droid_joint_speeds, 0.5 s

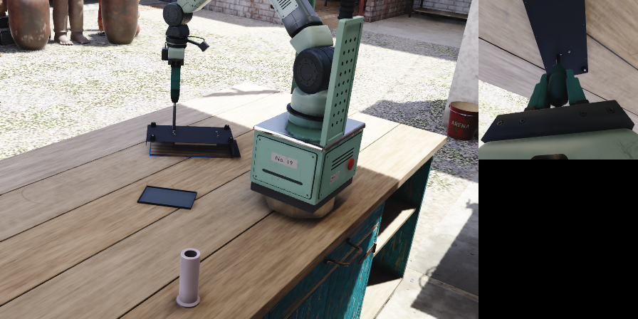R joints 17 41 22 95 -19 48 -27, 518 -48 980, 0 0 -100, -64 77 0, 30. Camera -594 1245 1478, 50 -77 -40, -82 -57 8

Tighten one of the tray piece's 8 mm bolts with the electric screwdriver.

[0.00, 0.00, 0.00, 0.01, 0.00, -0.01, 0.01, 1.00]
